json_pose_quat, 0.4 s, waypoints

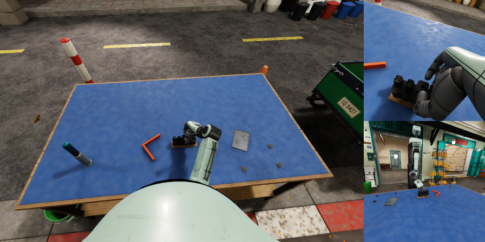R 601 -74 81, -2 40 -91, 100 -2 -3, 17, tips 22 31 129, 23 82 130, 8 53 89, -14 49 79. Base. Camera 104 -7 890, 61 -6 -79, -10 -100 0
{"arm": {"position": [0.601, -0.074, 0.081], "rotation": [0.153, -0.700, -0.683, -0.138], "gripper": 0.017, "thumb": [0.022, 0.031, 0.129], "index": [0.023, 0.082, 0.130], "middle": [0.008, 0.053, 0.089], "ring": [-0.014, 0.049, 0.079]}, "base": [0.000, 0.000, 0.000]}

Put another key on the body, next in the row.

{"arm": {"position": [0.600, -0.074, 0.236], "gripper": 0.022, "thumb": [0.022, 0.028, 0.129], "index": [0.022, 0.085, 0.130]}}
